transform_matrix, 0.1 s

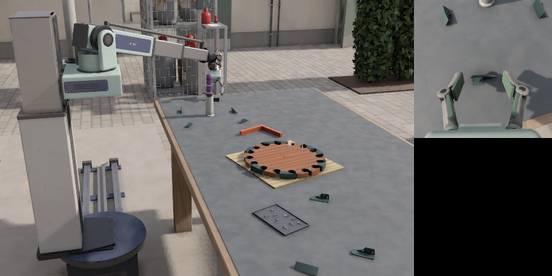R 652 374 44, -17 -67 -73, -97 25 0, 72. Base. Camera 107 -1971 728, 20 91 -37, 98 -21 -1
matrix: -0.181 -0.969 -0.168 0.652 -0.703 0.247 -0.666 0.374 0.687 -0.003 -0.726 0.044; gripper: 0.072
base: 0.000 0.000 0.000

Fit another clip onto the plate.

matrix: -0.175 -0.971 -0.162 0.651 -0.705 0.239 -0.668 0.369 0.687 -0.003 -0.726 0.032
